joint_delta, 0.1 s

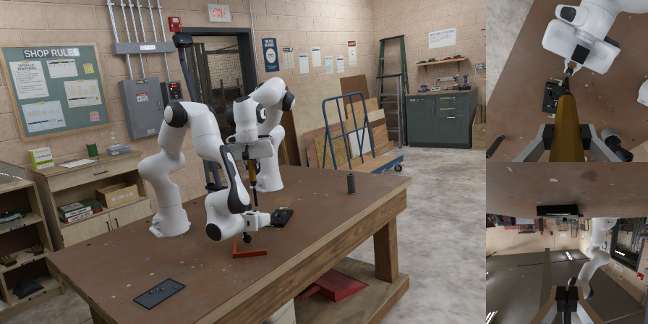R joints 15 34 -20 129 77 98 16, 478 -204 112, -22 97 -13, -97 -22 1, 3. L joints 13 35 52 86 -29 73 15, 473 -184 312, 0 0 -100, -80 -59 0, 28. Camera 1510 -1163 643, -73 66 -21, 69 72 -13

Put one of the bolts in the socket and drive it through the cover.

R503496501503503498501502 L500500500499500500500472
